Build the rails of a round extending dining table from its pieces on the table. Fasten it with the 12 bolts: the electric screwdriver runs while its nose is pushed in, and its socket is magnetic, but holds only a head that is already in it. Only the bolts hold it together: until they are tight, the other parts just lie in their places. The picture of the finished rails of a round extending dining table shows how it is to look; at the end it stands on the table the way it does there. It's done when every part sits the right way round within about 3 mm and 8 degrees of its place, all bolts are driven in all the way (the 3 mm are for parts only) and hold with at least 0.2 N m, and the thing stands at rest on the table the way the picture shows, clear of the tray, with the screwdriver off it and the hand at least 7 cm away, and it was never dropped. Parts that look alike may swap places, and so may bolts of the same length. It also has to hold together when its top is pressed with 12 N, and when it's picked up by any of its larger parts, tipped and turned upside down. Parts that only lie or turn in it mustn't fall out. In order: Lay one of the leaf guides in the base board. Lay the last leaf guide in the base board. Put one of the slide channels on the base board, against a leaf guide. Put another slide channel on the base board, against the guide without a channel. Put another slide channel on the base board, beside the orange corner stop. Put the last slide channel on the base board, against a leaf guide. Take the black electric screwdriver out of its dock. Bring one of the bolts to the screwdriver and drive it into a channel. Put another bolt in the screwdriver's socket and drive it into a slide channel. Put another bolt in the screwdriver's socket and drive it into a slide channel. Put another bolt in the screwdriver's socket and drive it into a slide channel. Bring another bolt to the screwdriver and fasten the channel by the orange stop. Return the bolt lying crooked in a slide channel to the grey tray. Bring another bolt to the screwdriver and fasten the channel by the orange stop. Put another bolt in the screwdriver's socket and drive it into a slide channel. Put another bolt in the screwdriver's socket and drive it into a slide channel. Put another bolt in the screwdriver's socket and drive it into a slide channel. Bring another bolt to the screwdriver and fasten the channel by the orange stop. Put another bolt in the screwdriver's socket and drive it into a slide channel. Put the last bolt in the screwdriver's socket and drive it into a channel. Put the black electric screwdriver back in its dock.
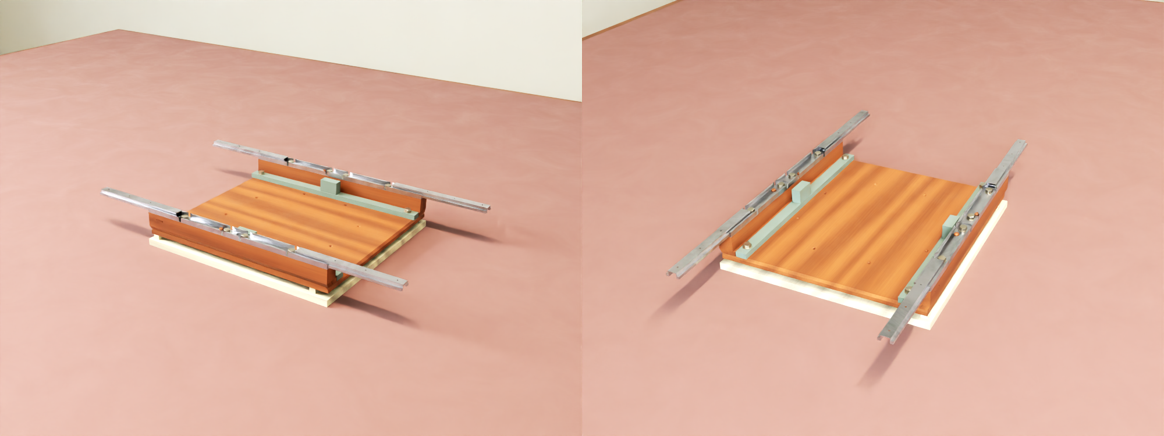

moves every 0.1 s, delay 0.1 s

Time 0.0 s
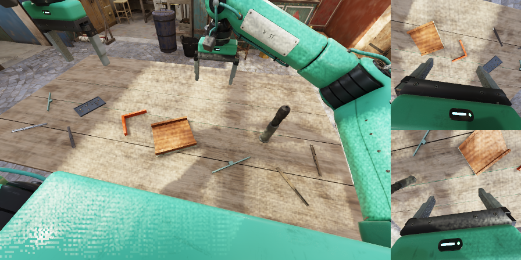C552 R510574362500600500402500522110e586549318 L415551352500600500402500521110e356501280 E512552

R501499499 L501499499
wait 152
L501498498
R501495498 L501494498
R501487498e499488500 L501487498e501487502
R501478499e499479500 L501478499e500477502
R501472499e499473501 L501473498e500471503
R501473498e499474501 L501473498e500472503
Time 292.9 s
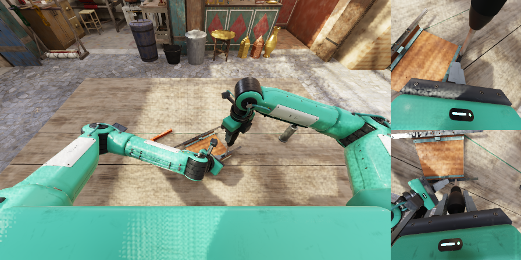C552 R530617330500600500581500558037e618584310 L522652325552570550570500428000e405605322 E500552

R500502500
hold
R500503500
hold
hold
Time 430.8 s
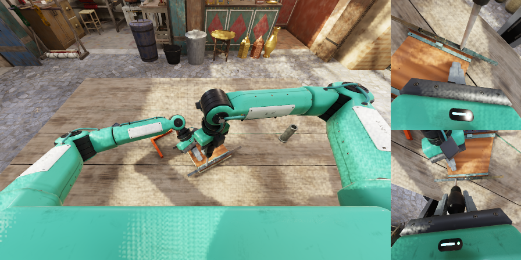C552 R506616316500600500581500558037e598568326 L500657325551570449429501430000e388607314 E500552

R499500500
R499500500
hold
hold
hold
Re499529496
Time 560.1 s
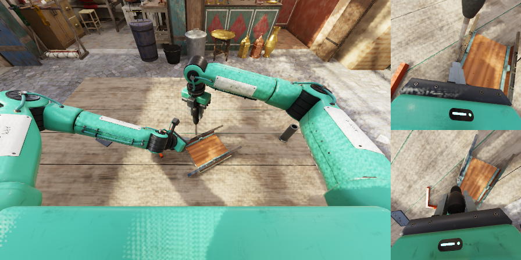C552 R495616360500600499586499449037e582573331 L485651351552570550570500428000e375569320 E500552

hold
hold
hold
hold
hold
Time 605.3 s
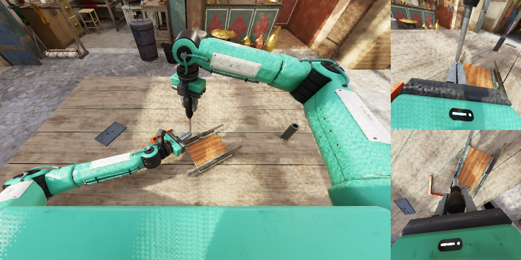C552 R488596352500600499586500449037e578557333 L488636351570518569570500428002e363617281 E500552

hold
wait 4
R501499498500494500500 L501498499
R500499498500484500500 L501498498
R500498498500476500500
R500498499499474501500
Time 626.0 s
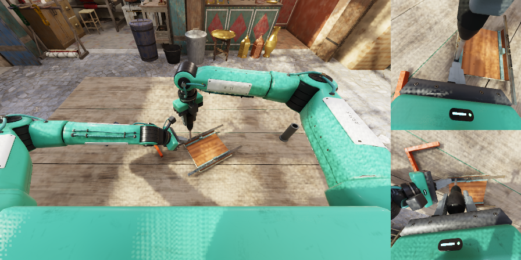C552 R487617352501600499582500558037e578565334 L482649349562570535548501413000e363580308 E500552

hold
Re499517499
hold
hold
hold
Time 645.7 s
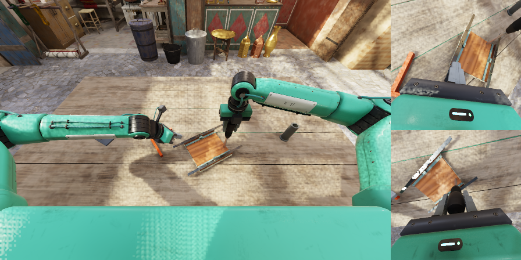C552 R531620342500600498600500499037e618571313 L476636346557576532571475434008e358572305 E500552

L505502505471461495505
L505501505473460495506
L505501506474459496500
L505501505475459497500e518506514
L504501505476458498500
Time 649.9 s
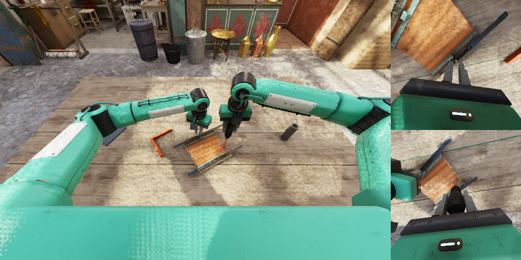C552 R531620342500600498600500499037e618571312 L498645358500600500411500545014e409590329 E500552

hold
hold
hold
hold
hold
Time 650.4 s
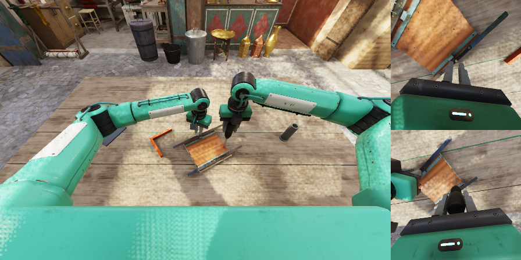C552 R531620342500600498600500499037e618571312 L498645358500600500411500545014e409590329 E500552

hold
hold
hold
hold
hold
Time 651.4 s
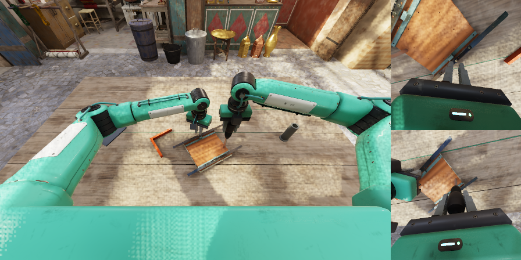C552 R531620342500600498600500499037e618571312 L498645358500600500411500545014e409590329 E500552

hold
hold
hold
hold
hold
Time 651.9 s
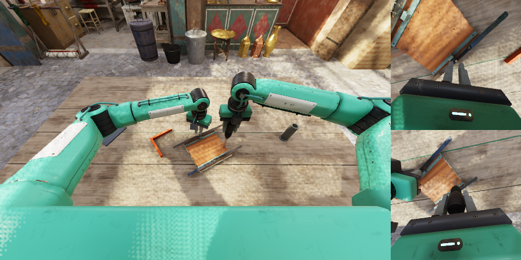C552 R531620342500600498600500499037e618571312 L498645358500600500411500545014e409590329 E500552

hold
hold
hold
hold
hold
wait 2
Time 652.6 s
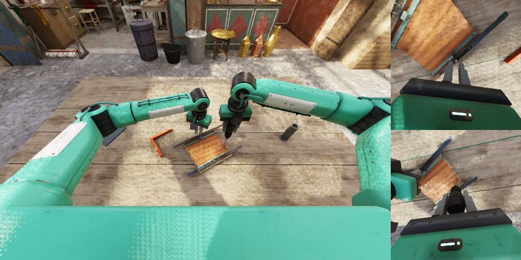C552 R531620342500600498600500499037e618571312 L498645358500600500411500545014e409590329 E500552

hold
hold
hold
hold
hold
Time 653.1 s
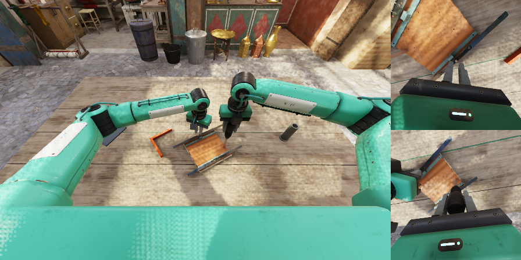C552 R531620342500600498600500499037e618571312 L498645358500600500411500545014e409590329 E500552

hold
hold
hold
hold
hold
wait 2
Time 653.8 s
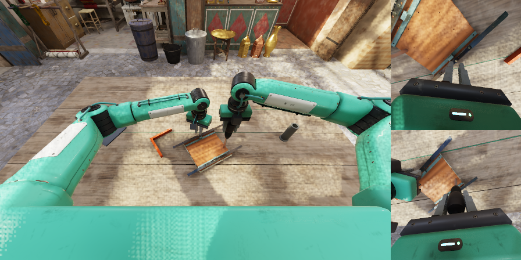C552 R531620342500600498600500499037e618571312 L498645358500600500411500545014e409590329 E500552

hold
hold
hold
hold
hold
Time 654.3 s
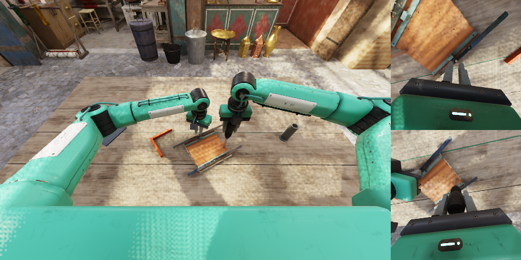C552 R531620342500600498600500499037e618571312 L498645358500600500411500545014e409590329 E500552

hold
hold
hold
hold
hold
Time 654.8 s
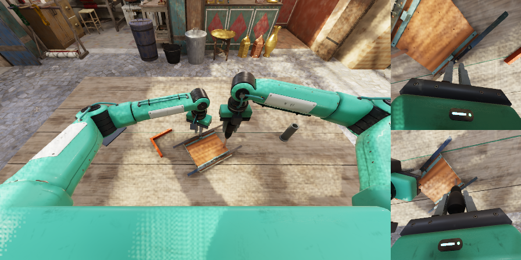C552 R531620342500600498600500499037e618571312 L498645358500600500411500545014e409590329 E500552

hold
hold
hold
hold
hold
hold
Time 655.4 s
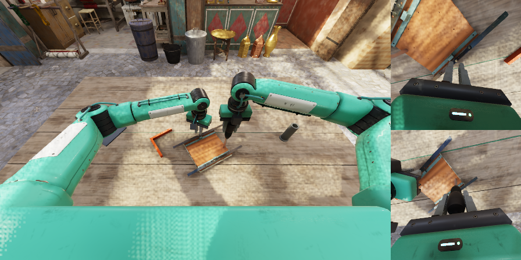C552 R531620342500600498600500499037e618571312 L498645358500600500411500545014e409590329 E500552

hold
hold
L499500499500500500503
L499505500
L500510501
L500510500500500500496
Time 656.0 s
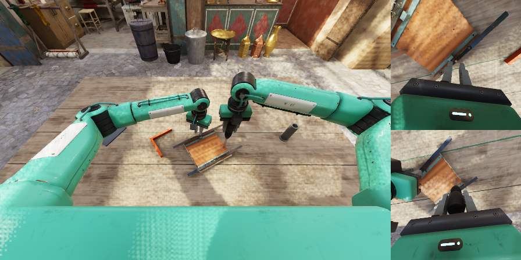C552 R531620342500600498600500499037e618571312 L498646358500600500411500545017e409591329 E500552

L500506500
L500503499
L500502499
L500502499
L499502499
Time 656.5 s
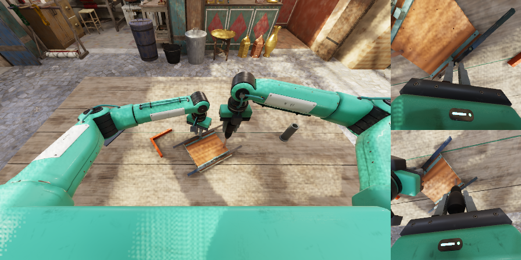C552 R531620342500600498600500499037e618571312 L498650359500600500411500545013e410592329 E500552

L499502499
L499502499
L500501499
L500500499
L500500499500500500487
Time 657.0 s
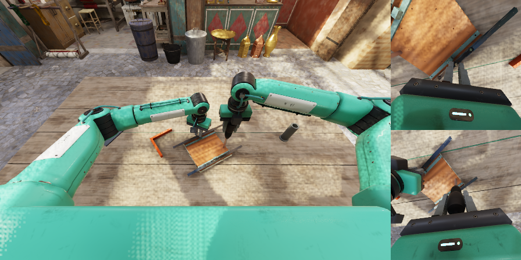C552 R531620342500600498600500499037e618571312 L498651358500600500411500545013e410593328 E500552

hold
hold
hold
hold
hold
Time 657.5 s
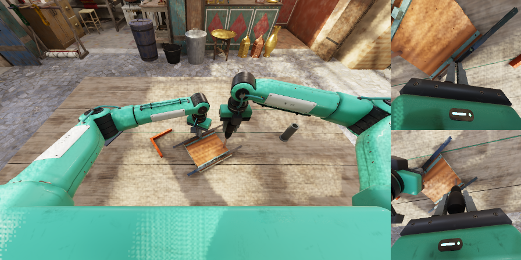C552 R531620342500600498600500499037e618571312 L498651358500600500411500545006e410593329 E500552

hold
hold
hold
hold
hold
hold
L499499500
hold
L500498500
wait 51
L500498500
hold
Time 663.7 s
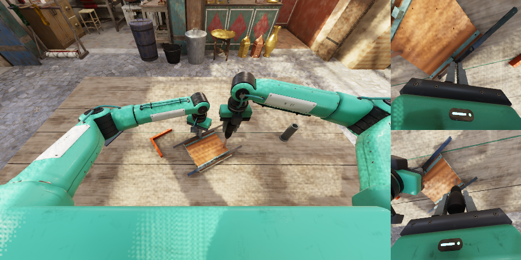C552 R531620342500600498600500499037e618571312 L498651359500600500411500545006e410593329 E500552

L500497500
hold
L500498500
hold
hold
hold
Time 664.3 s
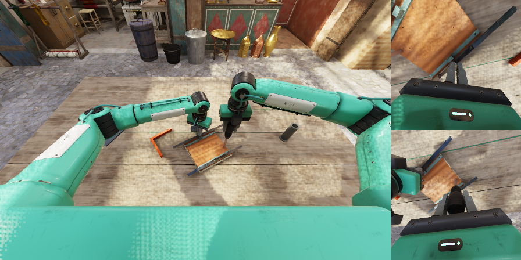C552 R531620342500600498600500499037e618571312 L498650359500600500411500545006e410593329 E500552

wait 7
L500498500
hold
hold
L500498500
hold
L500498500
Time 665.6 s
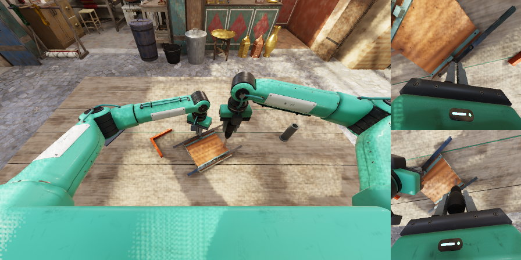C552 R531620342500600498600500499037e618571312 L498649359500600500411500545006e410592329 E500552

L500498500
hold
L500498500
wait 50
R500499499 L500493499
R500495499 L500484500
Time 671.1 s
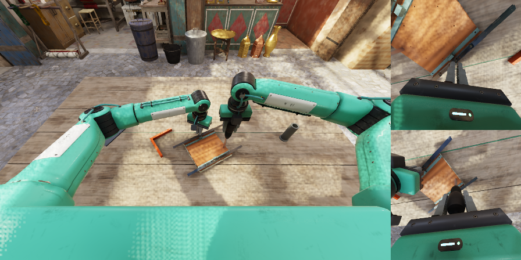C552 R531620342500600498600500499037e618571312 L498649360500600500411500545006e411592329 E500552

R500489499 L495477500
R500481499 L486475499499500501500
R499474499 L473481498498501501500e479488499
R499469500 L458491499497501502500
R498466500 L449499500496501502500
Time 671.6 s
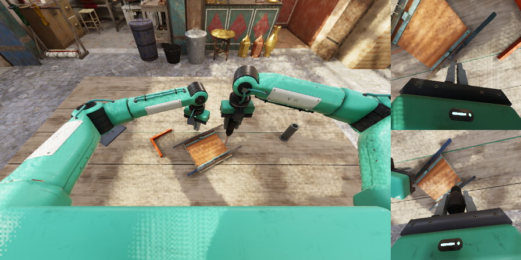C552 R531612342500600498600500499037e618566313 L491639360499600498411500546006e401586329 E500552

R498465499e498482503 L445501500496501502500
R499468499 L444501500496501502500
R500473498 L444501499496501503500
R500483498 L444504498496501503500
L445502498496501502500
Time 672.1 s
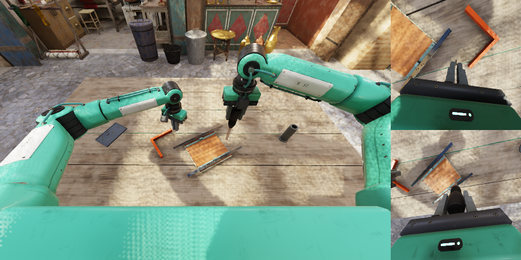C552 R531600342500600498600500499037e617562314 L465641360496600492412500547006e385586322 E500552

L444503497496500502500
L444502497496500503500
L445502497496501503500
L445502499496501502500
R500498499 L446502499496501502500e476492482
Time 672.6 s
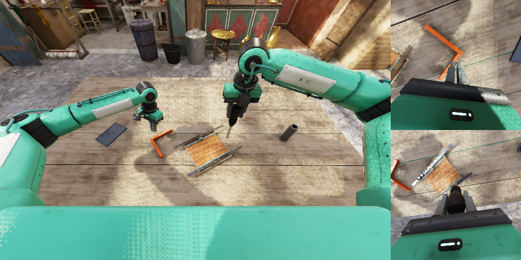C552 R531598342500600498600500499037e617561314 L436643360491598485412500548006e368584311 E500552

L447502499496501503500
L447501499497501503500
L446502499497501502500
L446503499496501502500
L447504499496501503500
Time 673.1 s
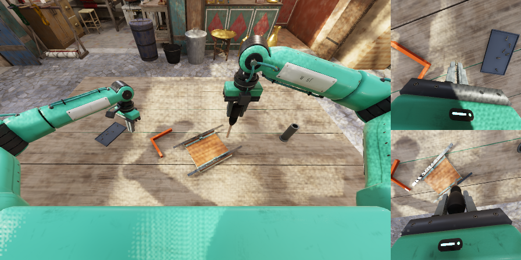C552 R531596342500600498600500499037e617560314 L405644360487597478413500550006e354578299 E500552

L447504499496501503500e489493488
Re500497500 L446504499496501502500
L452507499497501502500e493497491
L464514498498500502500
L478520498
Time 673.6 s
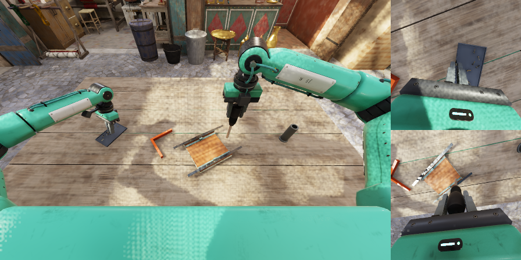C552 R531597342500600498600500499037e618560314 L380647361484595472414501551006e350576293 E500552

L490518500
L498514499
L500506499
hold
hold
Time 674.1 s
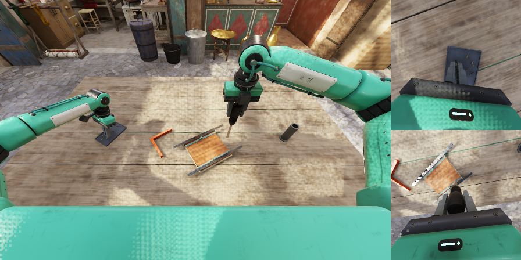C552 R531596342500600498600500499037e617560314 L374655360483594471414500551006e350579292 E500552

L501499499
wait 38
L501503499500501500500
L502508499
L502507499500500501500
L501503499
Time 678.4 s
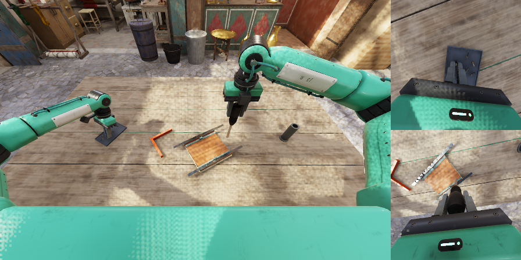C552 R531596342500600498600500499037e617560314 L374656360483594471414500552006e350579293 E500552

L501501499
hold
L500500499
L500499499500500500515
L501499499500500500509
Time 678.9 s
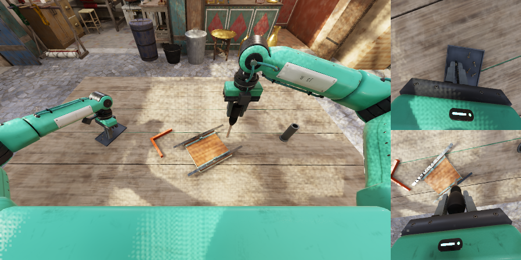C552 R531596342500600498600500499037e617560314 L374658360482594471414500551006e350580293 E500552

hold
hold
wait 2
L500498499
L500494499
L500488499
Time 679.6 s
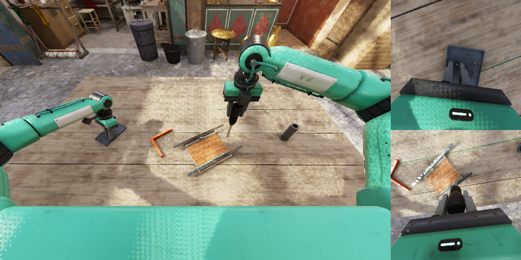C552 R531596342500600498600500499037e617560314 L374658360482594471414500551015e350580293 E500552

L501481499
L501477499
L501478499
L500482499
L501489499
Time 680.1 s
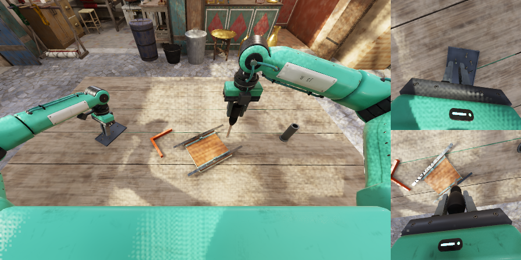C552 R531596342500600498600500499037e617560314 L374649360482594471414500551015e349577292 E500552

L501495499
hold
hold
hold
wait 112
L500499500502496501500
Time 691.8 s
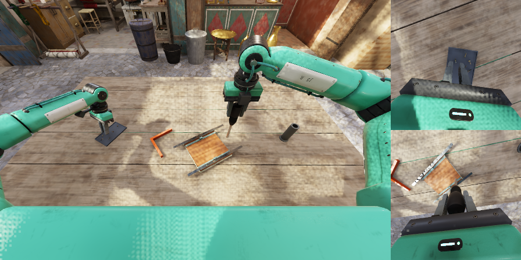C552 R531596342500600498600500499037e617560314 L374647360482594471414500551015e349576292 E500552

L499501503505487502500
L498503506508475504503e499500500
Re500498500 L496504508512464506500
L495505511514456506495e498503495
L495505512515453505500
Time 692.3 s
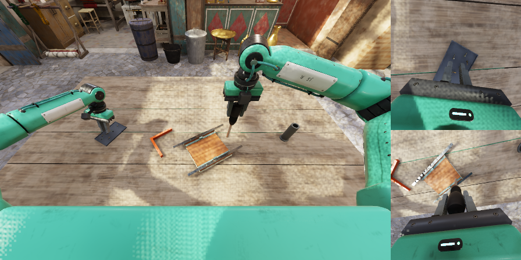C552 R531597342500600498600500499037e617561314 L373649363486596477401489511018e348576291 E500552

L495508511513452503500
L495504512513450502500
L496505511512452501500
L496505511511453499500e498502495
L497504510509459498500
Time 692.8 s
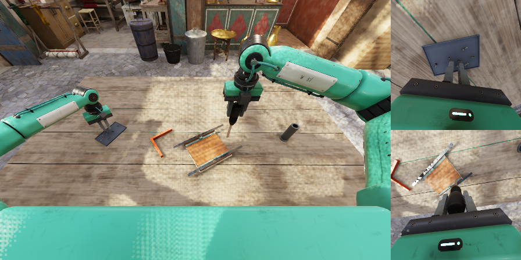C552 R531596342500600498600500499037e617560314 L371652370496600492430492429012e346579287 E500552

L498502507506470498503
L500501503504482499500
L500499501502492499497
hold
hold
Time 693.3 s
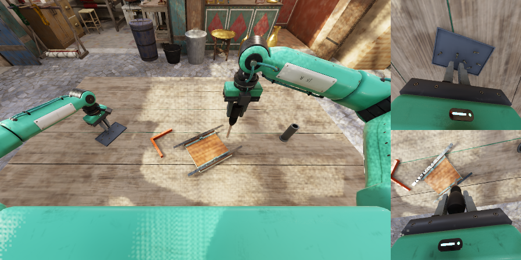C552 R531597342500600498600500499037e617560314 L369654373501600500463500407010e345580285 E500552

hold
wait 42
L501499498500500501503
L504504497
L507510496
L507513496500500500495
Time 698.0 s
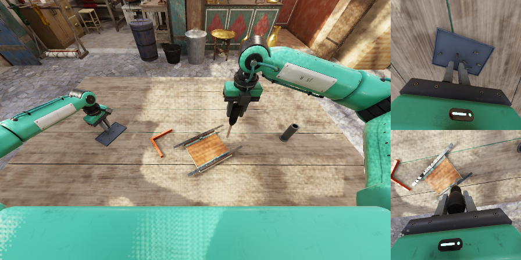C552 R531597342500600498600500499037e617560314 L370655373500600500463500407013e345580285 E500552

L504510498
L502506499
L500503499
hold
hold
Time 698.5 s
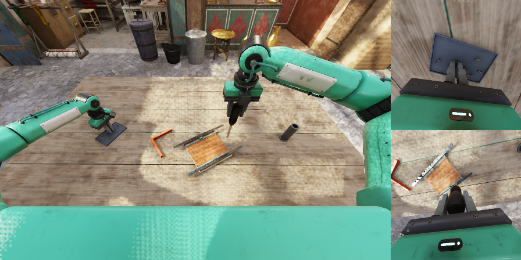C552 R531597342500600498600500499037e617560314 L372660372500600500463500407006e346582285 E500552

L501499499500500500494
hold
hold
hold
hold
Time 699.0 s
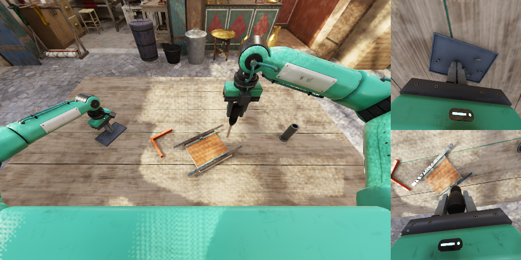C552 R531597342500600498600500499037e617560314 L372660372500600500463500407002e346582285 E500552

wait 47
R494499502500503500500 L501491499
R485499506500507500500 L501481499501501500500
R474498511500511500500 L508471498503511499500
R466498514501515500500 L519467495505524496500
R462498516501517500500e465495521 L528474494508535495500
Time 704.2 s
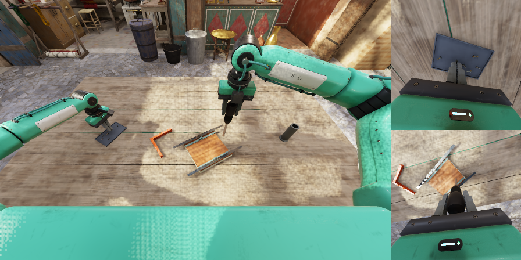C552 R523597346500600498599500487037e608560321 L374652372501600502453503412002e344579282 E500552

R462497516501518501500 L534487493510542495500
R461498515500518501500 L538496493513546496500
R462501514500517500500 L540499492515547497500
R467499512501515500500 L540497493517547498500
R476497508501511500500 L539497492518546500500
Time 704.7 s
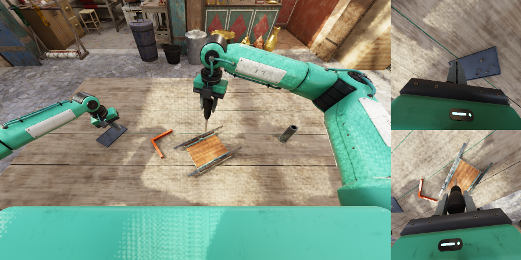C552 R504599354500600498591500459037e592561329 L390649369515598516408519466002e341579277 E500552

R487497504500506501500 L540497492519545502500
R496498501500502501500 L540497491521544503500
L539498492522543504500
L539498491524543506500
L539498491526541508500e498504501
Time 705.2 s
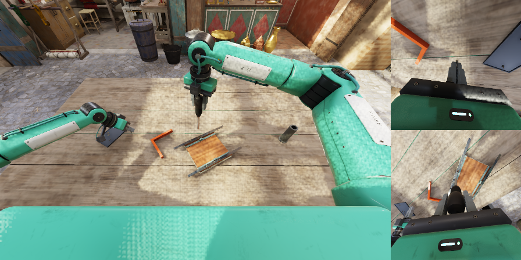C552 R498599357499600499586500450037e586560331 L411649365531590531414512550002e340581273 E500552

Re499498501 L538497491527540509500
L538496493528539510500
L538496493529538511500
L539498491531536513500
L539497491532534514500
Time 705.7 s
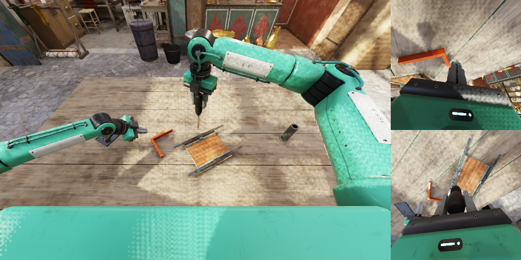C552 R497597357499600499586500450037e586558331 L431646361546577545471465589002e340581274 E500552

L539497490533533515500
L538496490534531516500
L538495490535530518500
L538496490536528519500
L537496491536526519500
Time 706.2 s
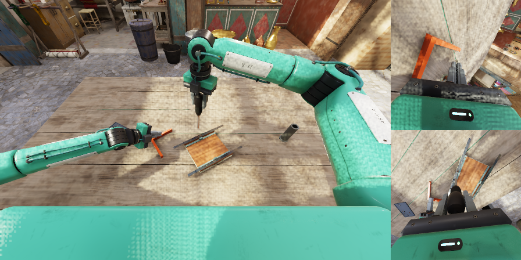C552 R497597357499600499586500450037e586558331 L451644356557560556534420549002e343588277 E500552

L537497490537524519500
L537496490539522521500
L537495491540520521500
L537494492540518522500
L537494491540516523500
